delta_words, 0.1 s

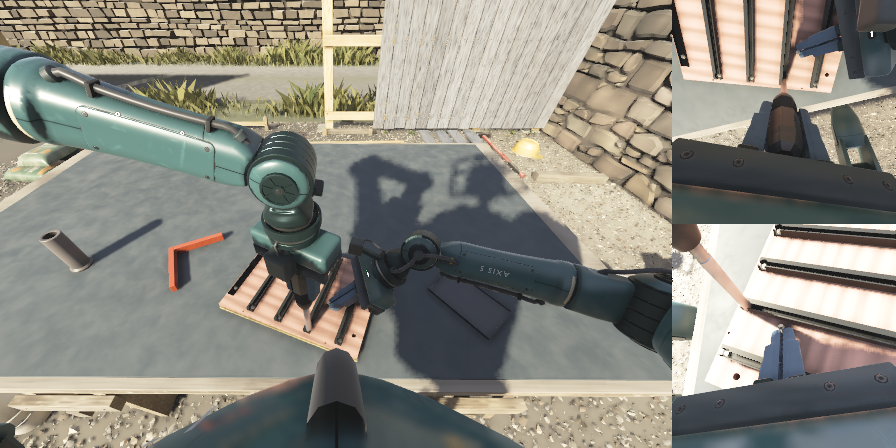R 1 477 271, -71 70 -9, -13 0 99, 2. L -52 341 223, 0 100 1, 88 0 -47, 30. Base. Head 0 43. Camera 510, 0 68 73, 100 0 0

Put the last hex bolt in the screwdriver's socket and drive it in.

R right 1 down 5 away 1 tipright 1 close 2 L right 1 up 19 away 2 tipaway 0 close 30 B500500500 E499500
